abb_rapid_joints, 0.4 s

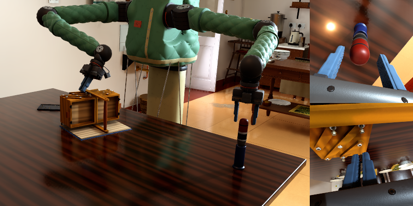R joints 87 13 -106 102 -137 78 -79, 784 155 202, 64 0 -77, 0 100 0, 6. L joints 69 83 -79 71 91 -79 3, 651 926 201, 0 0 -100, -26 97 0, 59. Torso joints 753. Camera 1954 1450 631, -78 -57 -27, -60 80 5
T_ROB_R: MoveAbsJ [87.5,13.1,-106.1,101.9,-137.5,78.0,-79.4], vmax, fine, tool0;
T_ROB_R: g_MoveTo 6.0;
T_ROB_L: MoveAbsJ [68.7,82.9,-79.1,70.7,90.8,-78.8,2.6], vmax, fine, tool0;
T_ROB_L: g_MoveTo 59.2;
Set_torso [752.9];

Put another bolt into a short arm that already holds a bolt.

T_ROB_R: MoveAbsJ [86.8,12.9,-106.6,101.4,-138.3,77.6,-79.2], vmax, fine, tool0;
T_ROB_R: g_MoveTo 0.0;
